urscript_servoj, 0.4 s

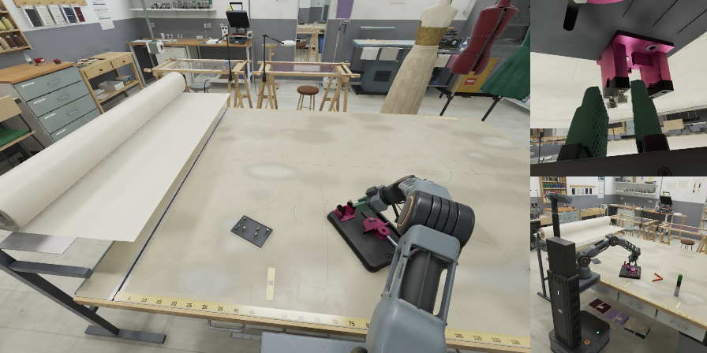R joints 26 56 67 41 61 -109, 638 -163 864, 30 50 -81, -87 49 -2, 23. Torso joints 465. Base. Camera 25 174 1502, 76 7 -64, 9 -100 0
servoj([0.4569, 0.9830, 1.1710, 0.7239, 1.0603, -1.9100])
rq_move(192)
set_torso([0.465])
set_base([0.000, 0.000, 0.0000])

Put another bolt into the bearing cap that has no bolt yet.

servoj([0.3964, 0.8544, 1.2521, 0.6430, 1.0816, -1.9212])
rq_move(202)
set_base([0.000, 0.000, 0.0004])
